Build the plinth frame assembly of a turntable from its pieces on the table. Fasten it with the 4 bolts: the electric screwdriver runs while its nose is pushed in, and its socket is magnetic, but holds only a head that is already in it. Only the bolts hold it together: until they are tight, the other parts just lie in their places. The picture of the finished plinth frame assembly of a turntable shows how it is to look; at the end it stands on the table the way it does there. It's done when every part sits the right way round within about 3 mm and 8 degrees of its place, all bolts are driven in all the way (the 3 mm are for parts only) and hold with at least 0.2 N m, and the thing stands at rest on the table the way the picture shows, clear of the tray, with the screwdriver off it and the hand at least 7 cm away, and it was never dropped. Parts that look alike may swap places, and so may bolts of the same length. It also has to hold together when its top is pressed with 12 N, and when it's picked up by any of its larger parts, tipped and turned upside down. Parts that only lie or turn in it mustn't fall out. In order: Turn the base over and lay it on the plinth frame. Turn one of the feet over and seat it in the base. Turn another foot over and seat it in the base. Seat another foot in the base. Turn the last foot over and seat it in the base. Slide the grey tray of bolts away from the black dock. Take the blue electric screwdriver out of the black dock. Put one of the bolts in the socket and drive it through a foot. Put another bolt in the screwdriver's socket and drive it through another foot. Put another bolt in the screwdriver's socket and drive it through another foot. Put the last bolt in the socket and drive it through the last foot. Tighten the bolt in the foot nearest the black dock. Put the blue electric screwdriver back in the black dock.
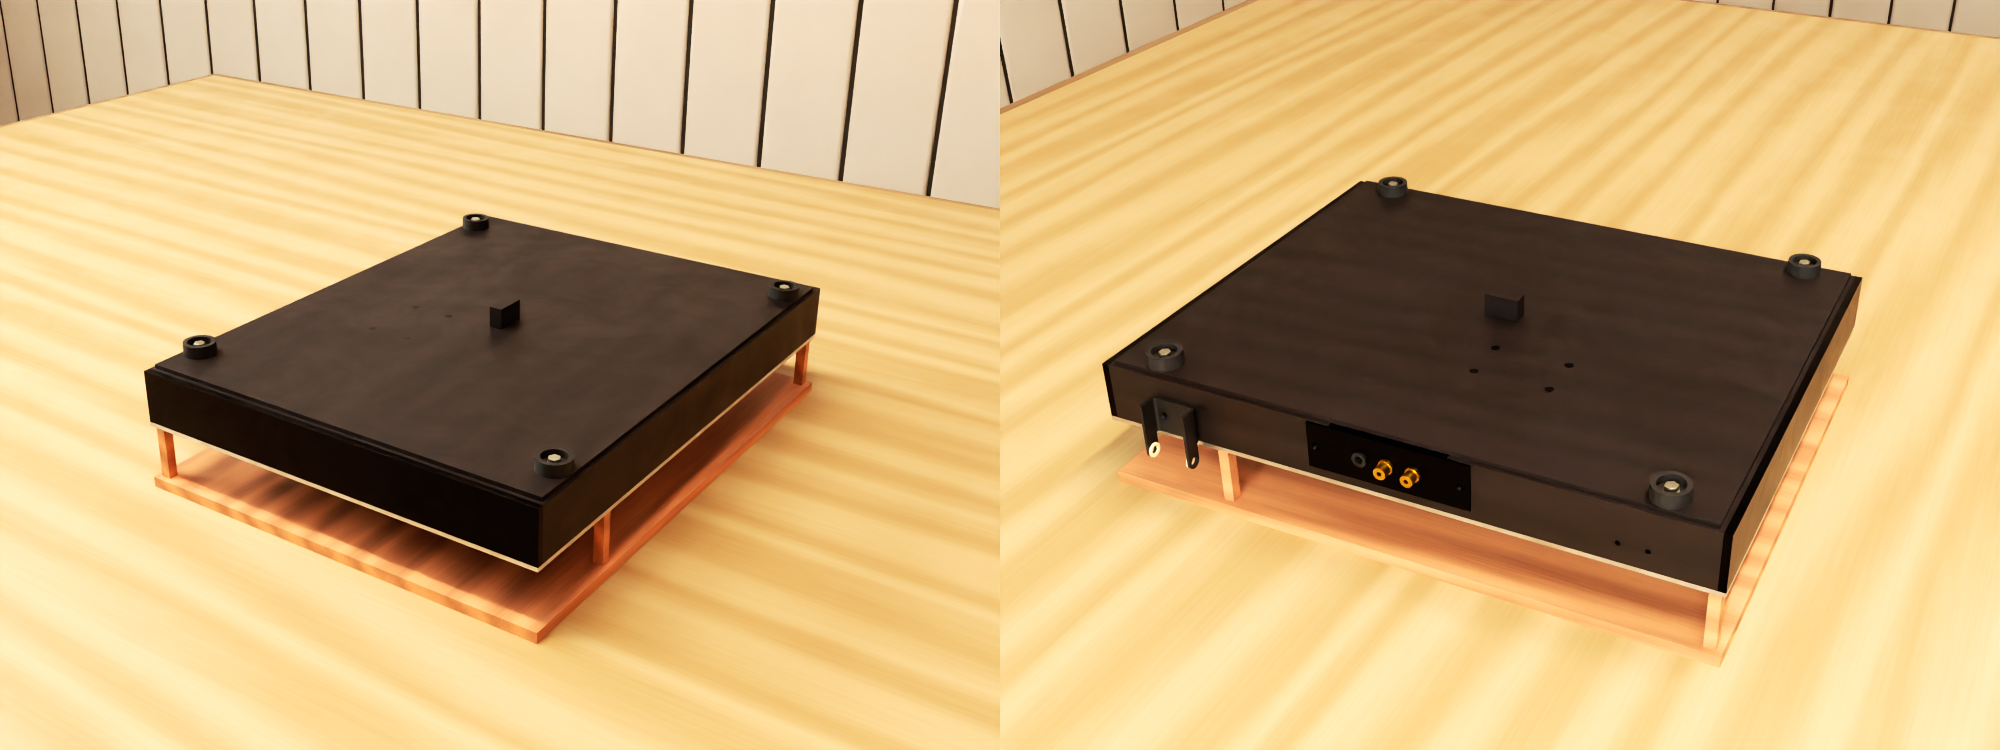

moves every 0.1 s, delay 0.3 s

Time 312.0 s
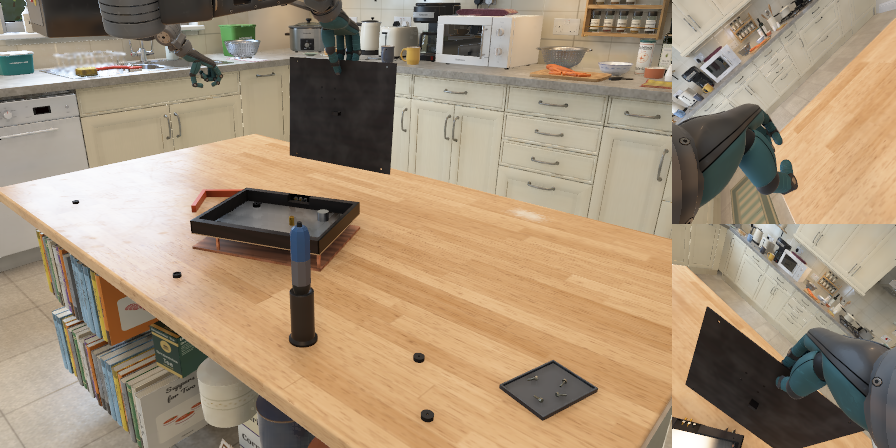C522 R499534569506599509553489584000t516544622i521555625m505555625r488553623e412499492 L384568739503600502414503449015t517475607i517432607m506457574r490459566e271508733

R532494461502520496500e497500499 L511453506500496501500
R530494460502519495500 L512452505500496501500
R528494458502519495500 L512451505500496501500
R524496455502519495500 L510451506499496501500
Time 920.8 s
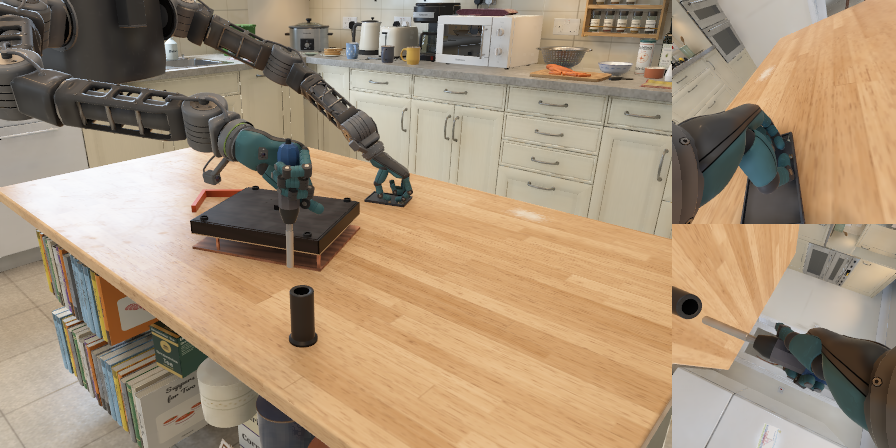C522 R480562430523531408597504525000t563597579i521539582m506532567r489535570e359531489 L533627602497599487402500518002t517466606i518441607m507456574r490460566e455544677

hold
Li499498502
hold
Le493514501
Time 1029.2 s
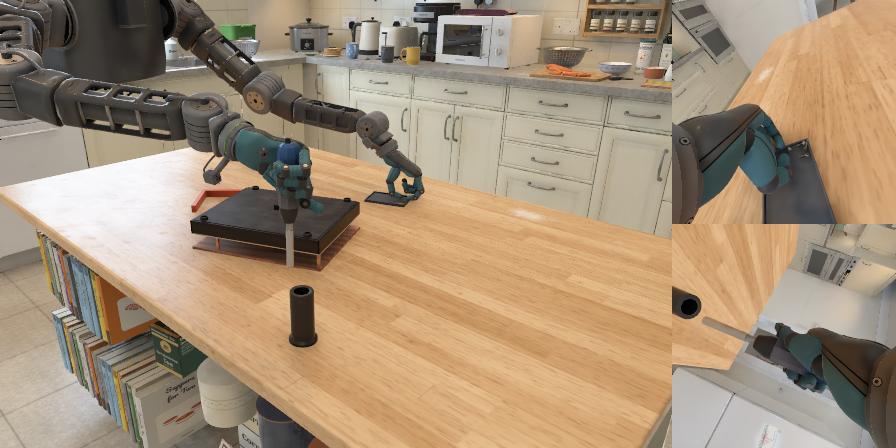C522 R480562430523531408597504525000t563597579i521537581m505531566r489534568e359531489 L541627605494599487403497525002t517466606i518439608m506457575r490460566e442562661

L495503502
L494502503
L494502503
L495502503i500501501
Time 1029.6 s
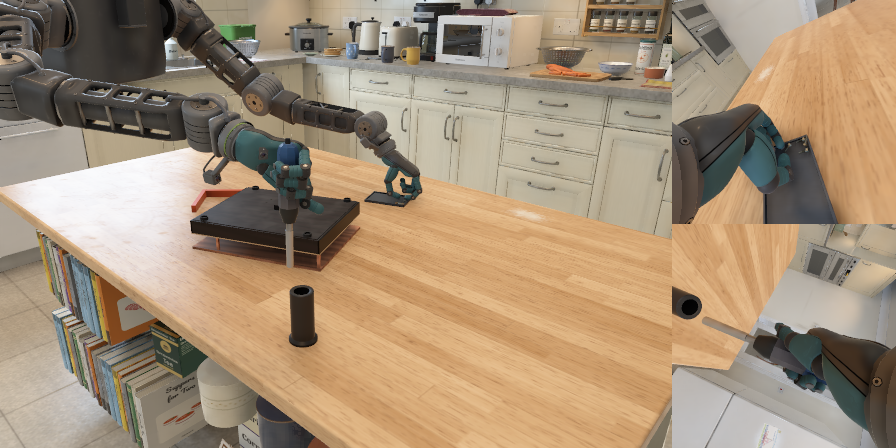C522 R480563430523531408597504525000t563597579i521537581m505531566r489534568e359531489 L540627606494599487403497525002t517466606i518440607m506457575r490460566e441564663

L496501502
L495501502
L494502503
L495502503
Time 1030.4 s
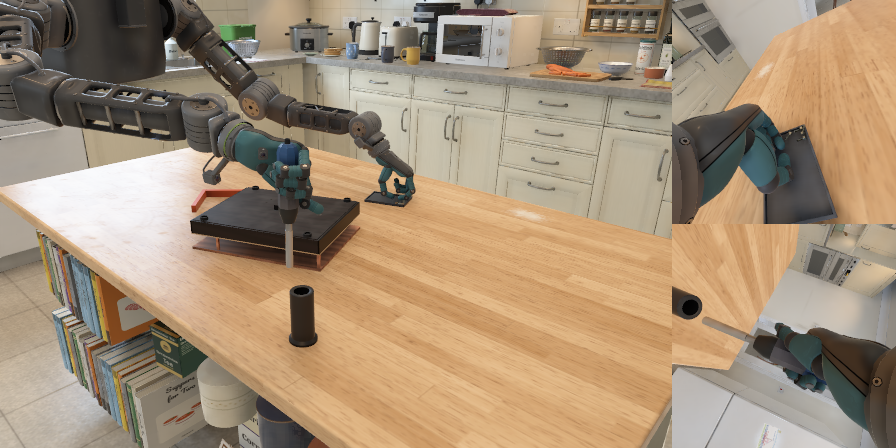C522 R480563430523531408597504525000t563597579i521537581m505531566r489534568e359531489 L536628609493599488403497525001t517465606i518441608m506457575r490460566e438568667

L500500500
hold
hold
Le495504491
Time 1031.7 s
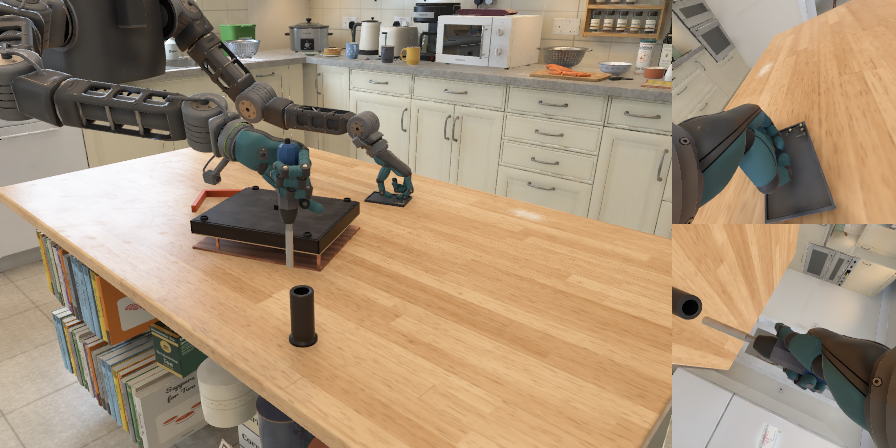C522 R480563430523531408597504525000t563597579i521537581m505531566r489534568e359531489 L535627609493599488403496525001t517465606i518441608m506457575r490460566e436570666

L503488507
L503489510
L503490510
L502493508
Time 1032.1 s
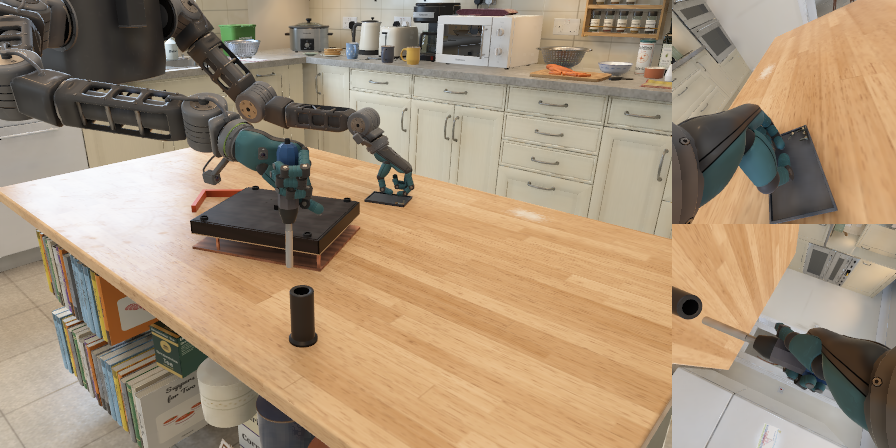C522 R480563430523531408597504525000t563597579i521537581m505531566r489534568e359531489 L535625610493599488403497525001t517465606i518441608m506457575r490460566e436570666

hold
hold
hold
hold
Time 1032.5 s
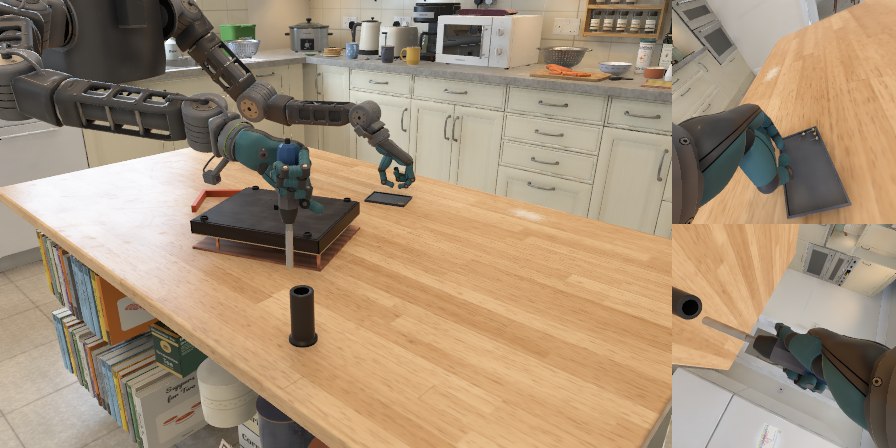C522 R480563430523531408597504525000t563597579i521537581m505531566r489534568e359531489 L536621614493599488403497525001t517465606i518441608m506457575r490460566e436570669

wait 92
L500500499
L500501497499501500500
L500501494499503499500
L500501489499504499500
L500501485500506499500
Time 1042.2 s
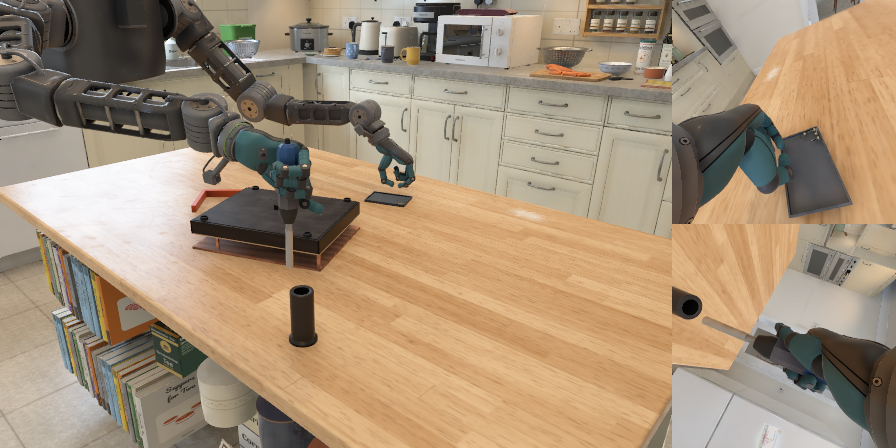C522 R480563430523531408597504525000t563597579i521537581m505531566r489534568e359531489 L536620614493599488403496525001t517465606i518441608m506457575r490460566e436570669

L501502482499507498500
L502503482499507498500
L502504482499507498500
L501504484499506498500
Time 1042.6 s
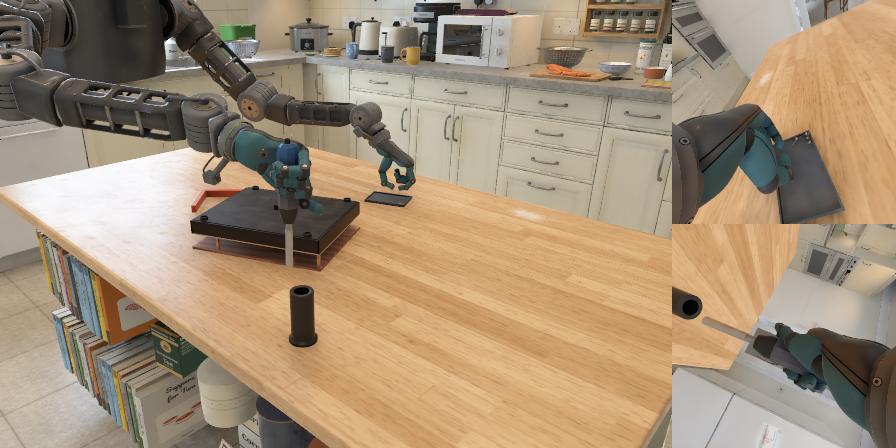C522 R480563430523531408597504525000t563597579i521537581m505531566r489534568e359531489 L536621609494599487405498532001t517465606i518441608m506457575r490460566e437569667

L501502488499505498500
L500501494500503499500
L501500498
hold
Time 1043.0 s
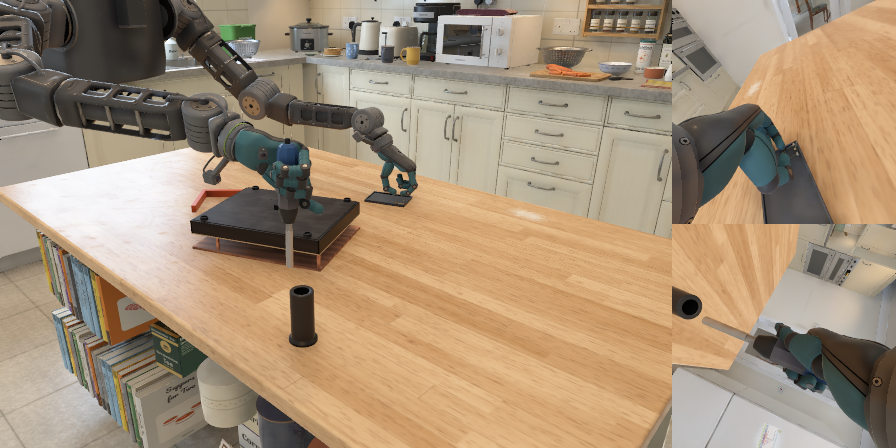C522 R480562430523531408597504525000t563597579i521537581m505531566r489534568e359531489 L537623602495599486408501540001t517465606i518441608m506457575r490460566e439567663

L500500499
hold
hold
hold
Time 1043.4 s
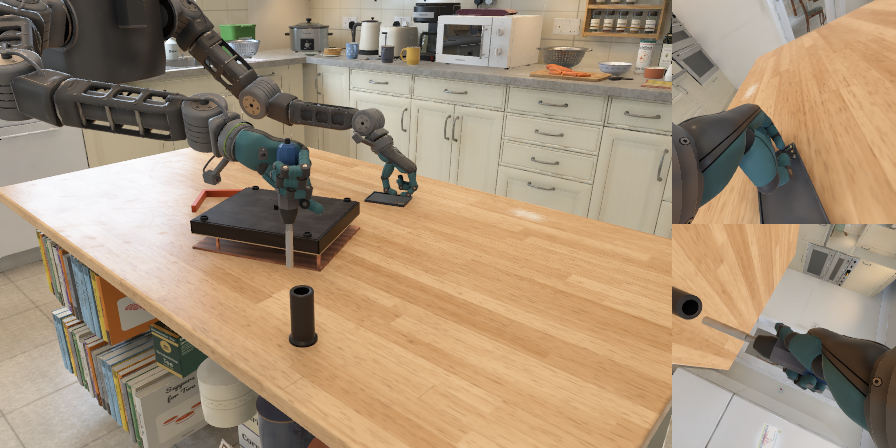C522 R480563430523531408597504525000t563597579i521537581m505531566r489534568e359531489 L537623601496599487409502542001t517465606i518441608m506457575r490460566e439566662

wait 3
L500501500
L500503500
L500505500
L500505500
L500504500
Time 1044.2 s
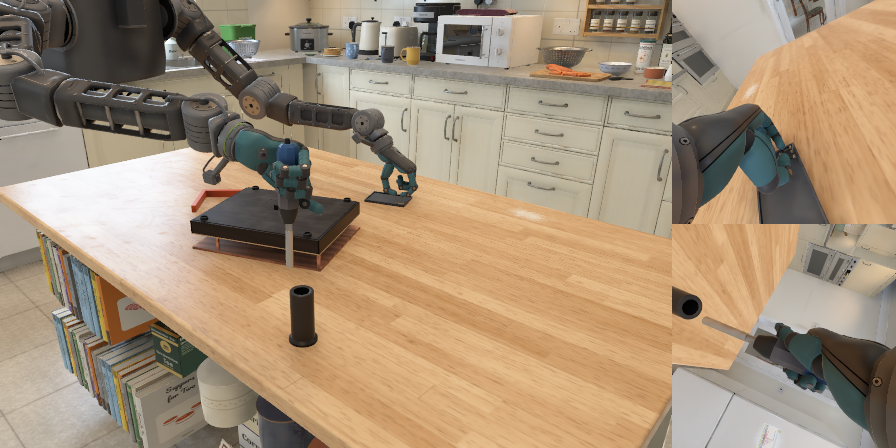C522 R480563430523531408597504525000t563597579i521537581m505531566r489534568e359531489 L537623601496599487409502542001t517465606i518441608m506457575r490460566e439566662

L500504500
L500504500
L500504500
L499503500
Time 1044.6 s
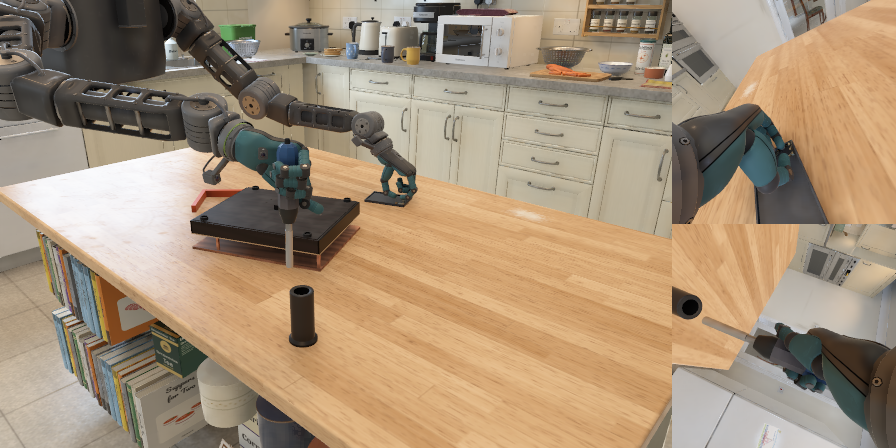C522 R480563430523531408597504525000t563597579i521537581m505531566r489534568e359531489 L537625601496599487409502542001t517465606i518441608m506457575r490460566e439566662

L499503499
L500503499
L501503499
L501503500
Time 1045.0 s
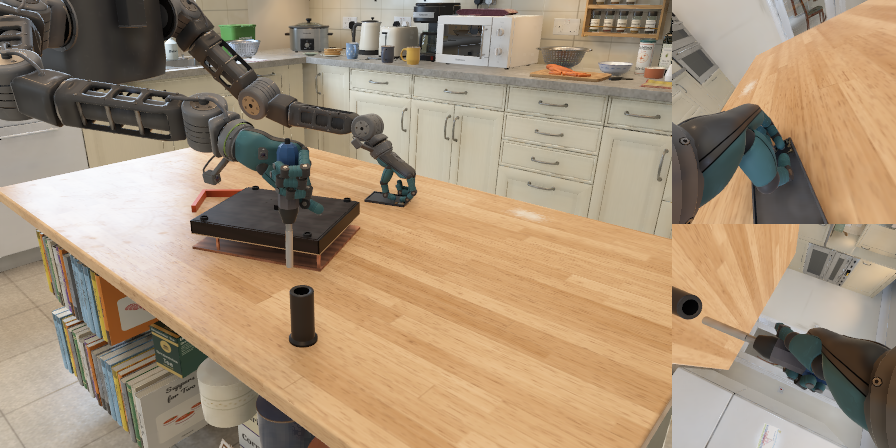C522 R480563430523531408597504525000t563597579i521537581m505531566r489534568e359531489 L536627601496599486409502542001t517465606i518441608m506457575r490460566e439566662

L500503500
L500500500i500499501
hold
Li499498501
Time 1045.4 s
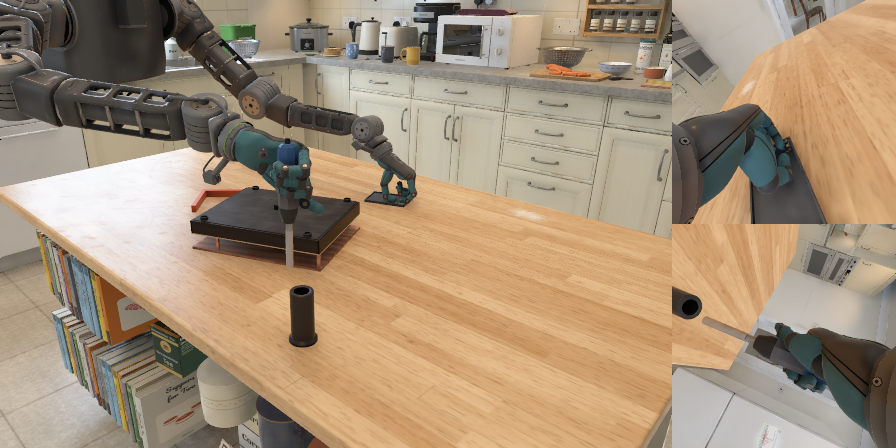C522 R480562430523531408597504525000t563597579i521537581m505531566r489534568e359531489 L537628601496599486409502542001t517465606i518442607m506457575r490460566e439566662

Li499498501
hold
hold
hold
hold
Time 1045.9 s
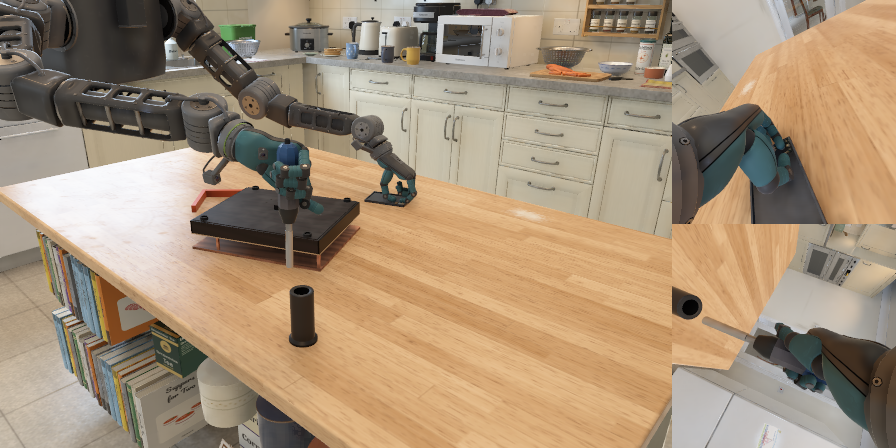C522 R480563430523531408597504525000t563597579i521537581m505531566r489534568e359531489 L536627601496599486409502542001t517465606i518441607m506457575r490460566e439566662

Li499498502
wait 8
Li499497501
hold
hold
hold
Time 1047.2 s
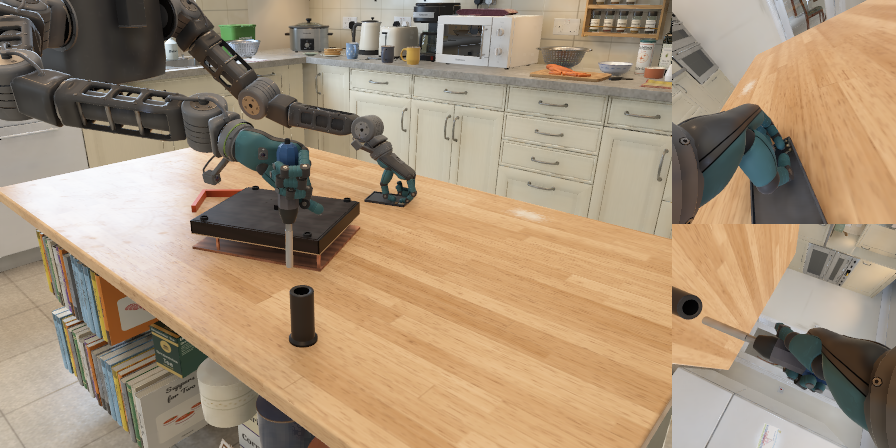C522 R480563430523531408597504525000t563597579i521537581m505531566r489534568e359531489 L536627601496599486409502542001t517465606i518441608m506457575r490460566e439566662

hold
hold
hold
hold
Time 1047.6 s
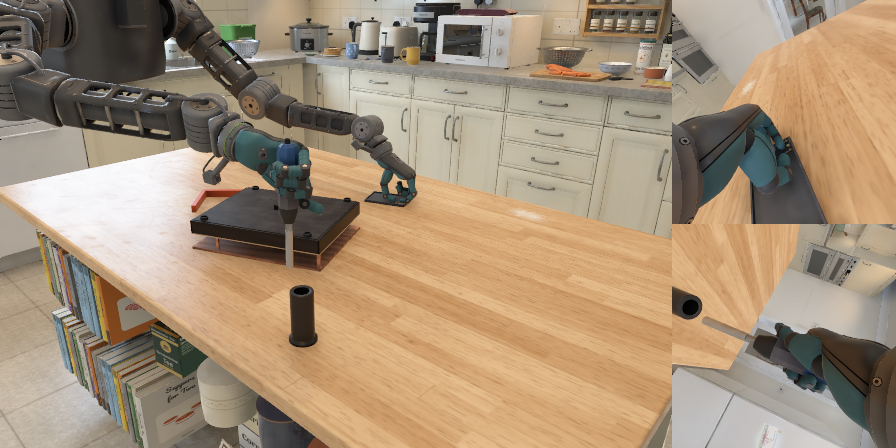C522 R480563430523531408597504525000t563597579i521537581m505531566r489534568e359531489 L537627601496599486409502542001t517465606i518440608m506457575r490460566e439566662

hold
hold
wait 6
Li500498501
hold
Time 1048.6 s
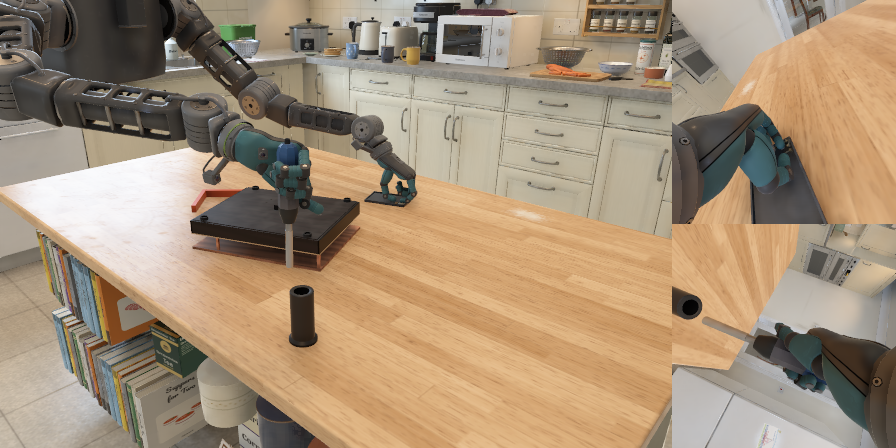C522 R480563430523531408597504525000t563597579i521537581m505531566r489534568e359531489 L536627601496599486409502542001t517465606i518440608m506457575r490460566e439566662

hold
hold
hold
hold
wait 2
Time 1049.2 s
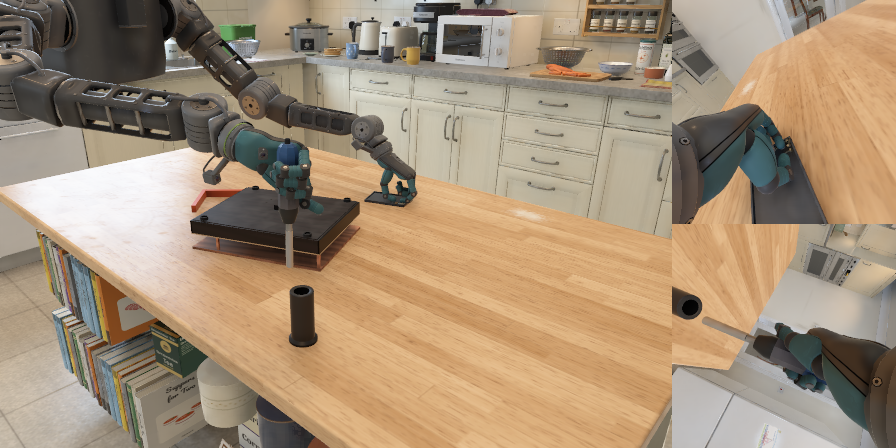C522 R480563430523531408597504525000t563597579i521537581m505531566r489534568e359531489 L537627601496599486409502542002t517466606i518440608m506457575r490460566e439566662

Li499499501
hold
hold
hold
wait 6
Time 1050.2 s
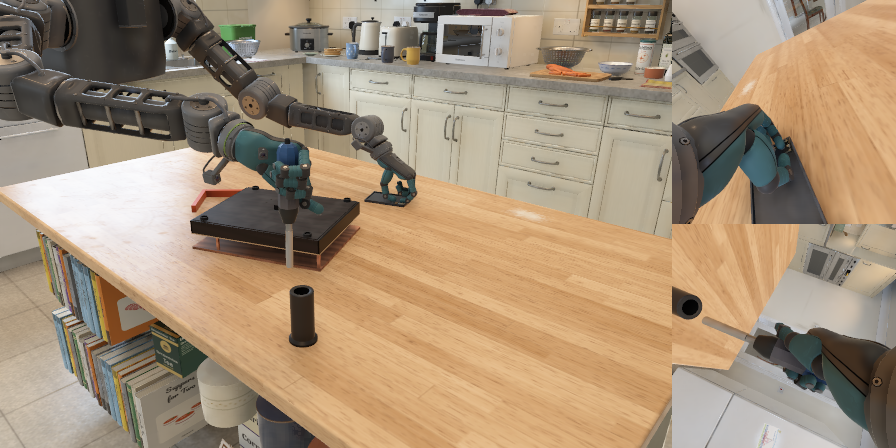C522 R480563430523531408597504525000t563597579i521537581m505531566r489534568e359531489 L537627601496599486409502542001t517466606i518440608m506457575r490460566e439566662

hold
hold
hold
hold
hold
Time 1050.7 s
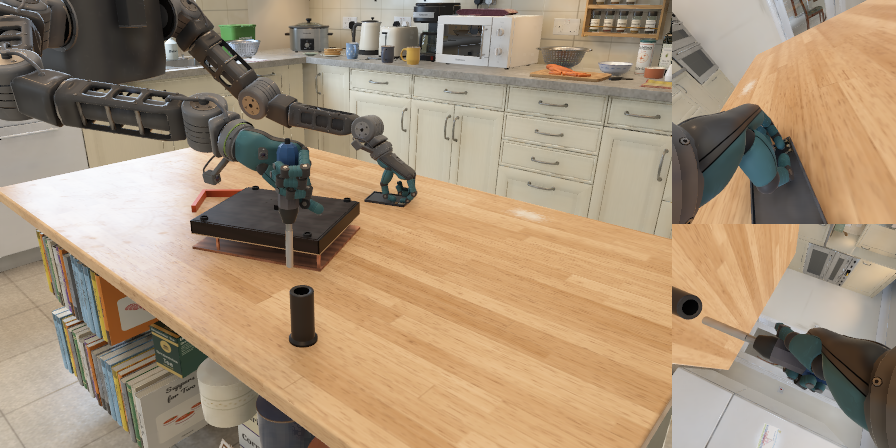C522 R480563430523531408597504525000t563597579i521537581m505531566r489534568e359531489 L537627601496599486409502542001t517466606i518440608m506457575r490460566e439566662

hold
Li499498501
hold
hold
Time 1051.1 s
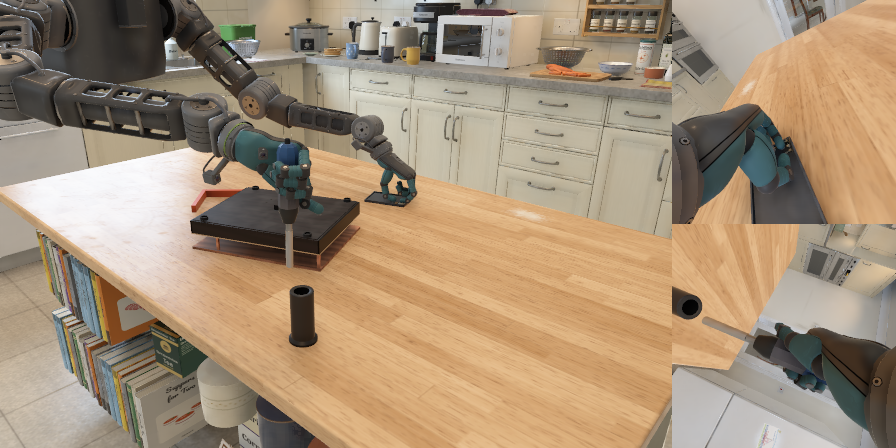C522 R480563430523531408597504525000t563597579i521537581m505531566r489534568e359531489 L537627601496599486409502542001t517466606i518440608m506457575r490460566e439566662

hold
hold
hold
hold
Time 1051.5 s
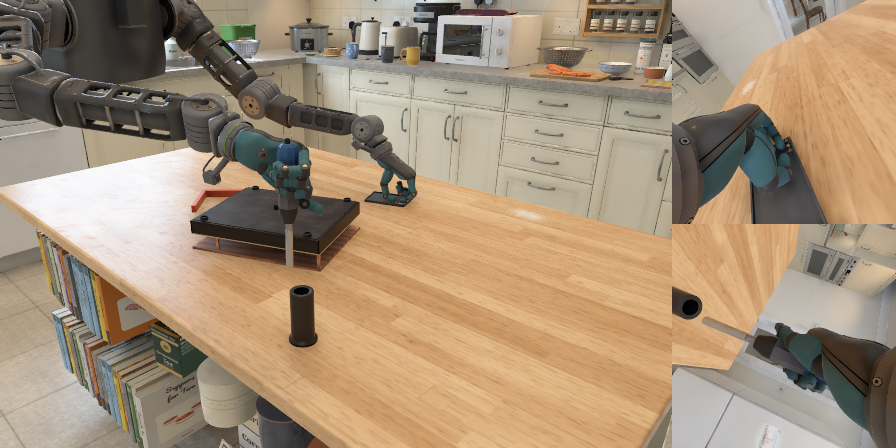C522 R480563430523531408597504525000t563597579i521537581m505531566r489534568e359531489 L537627601496599486409502542002t517466606i518440608m506457575r490460566e439566662

hold
hold
hold
hold
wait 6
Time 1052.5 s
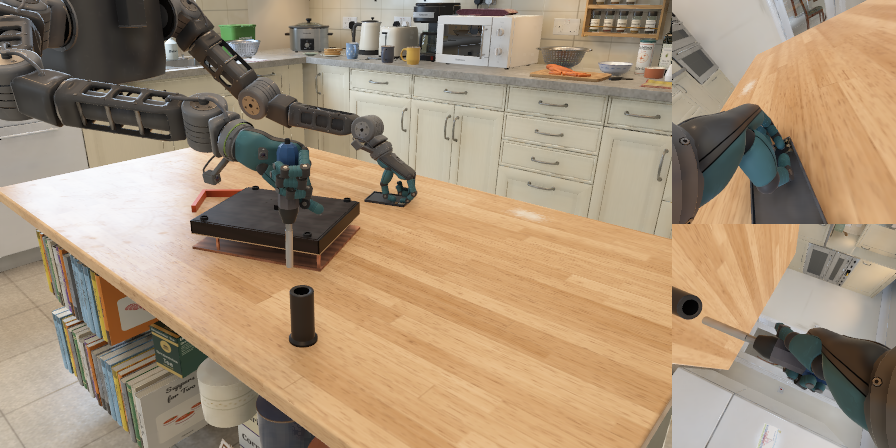C522 R480563430523531408597504525000t563597579i521537581m505531566r489534568e359531489 L537627601496599486409502542002t517466606i518440608m506457575r490460566e439566662

hold
hold
Li499499500
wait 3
Li499499501
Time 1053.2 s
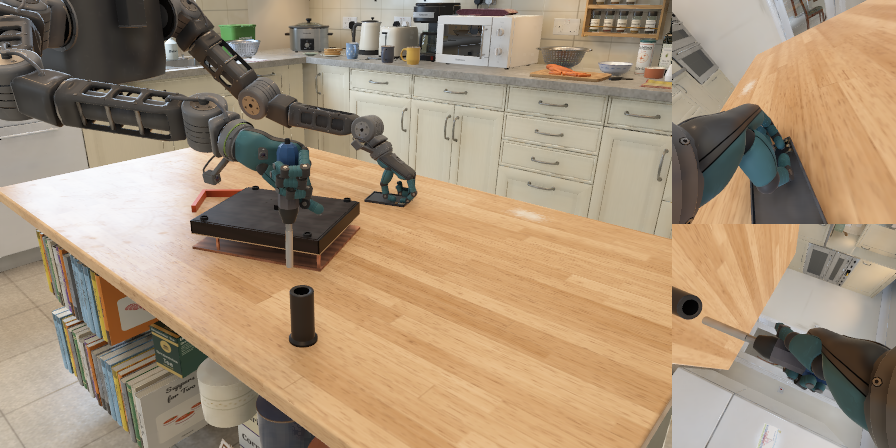C522 R480563430523531408597504525000t563597579i521537581m505531566r489534568e359531489 L537627601496599486409502542002t517466606i518440608m506457575r490460566e439566662

hold
hold
hold
hold
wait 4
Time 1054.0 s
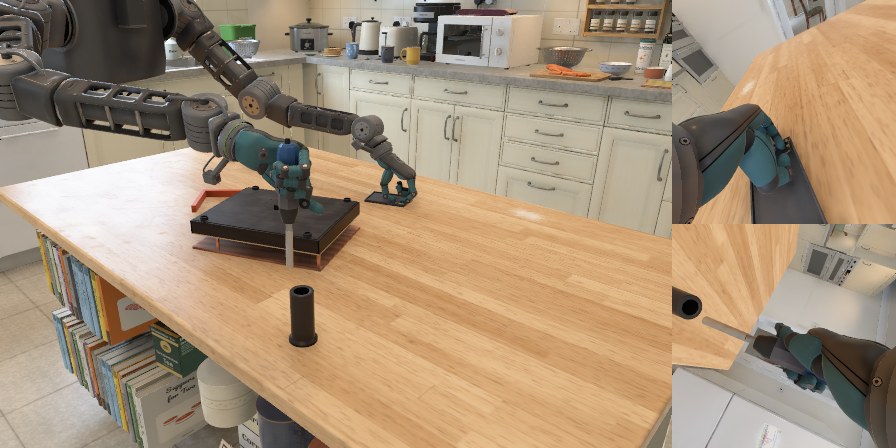C522 R480563430523531408597504525000t563597579i521537581m505531566r489534568e359531489 L537627601496599486409502542002t517466606i518440608m506457575r490460566e439566662

hold
hold
hold
Li499499501
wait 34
Li500500501
L499501500t500497499i500503499m500500499r500500499
Lt501495498i501505498m500500497r500500497
Lt501493497i501507497m500500497
Lm500500497r500500497
Lm500500497r500500497
Lt499504502i499496502m500500502r500500503
hold
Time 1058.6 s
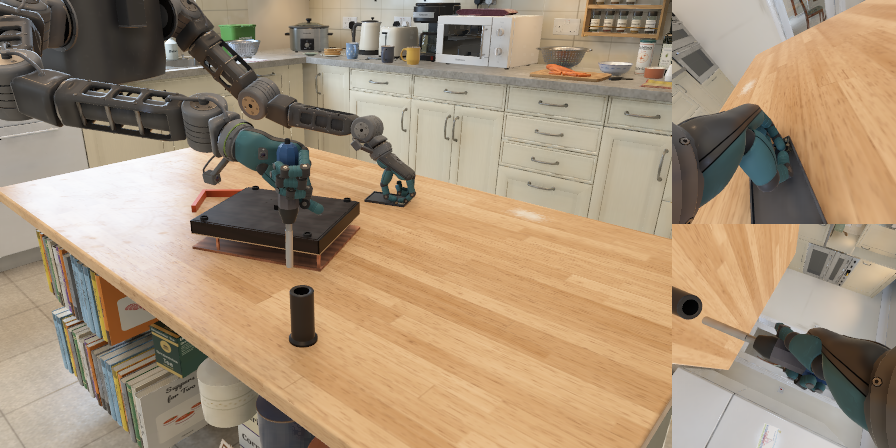C522 R480563430523531408597504525000t563597579i521537581m505531566r489534568e359531489 L536628601496599486409502542000t518461604i519445606m507457572r490460564e439566662

Lt499504502i499496502
Lt500502501i500497501m500500502
Li500498501
hold
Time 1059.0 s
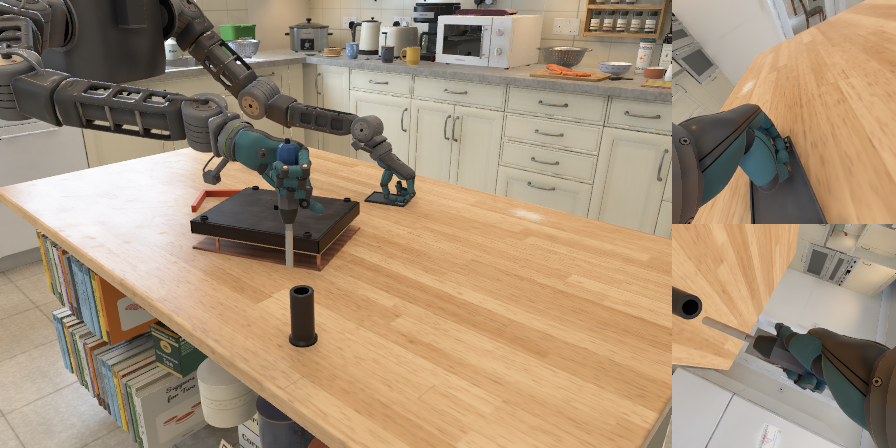C522 R480563430523531408597504525000t563597579i521537581m505531566r489534568e359531489 L536628601496599487409502542000t518462605i519444607m507457572r490460565e439566662

hold
Li499499501
hold
L501502499
L501503500
L500504500i500500501
Lt500497499i500502499m500500499r500500499
L499505500t501495497i501504498m500500497r500500497
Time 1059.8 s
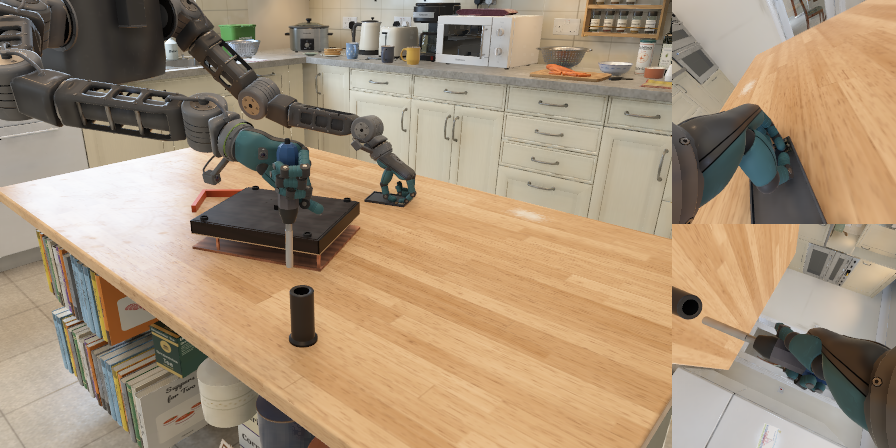C522 R480563430523531408597504525000t563597579i521537581m505531566r489534568e359531489 L537628601496599486409502542000t518464606i519443607m507457574r490460566e439566662

Lt501494497i501505498m500500497
Lt501495498m500500497r500500497
Lt500497499i500504499m500500497r500500497
L497506501t500497499m500500497
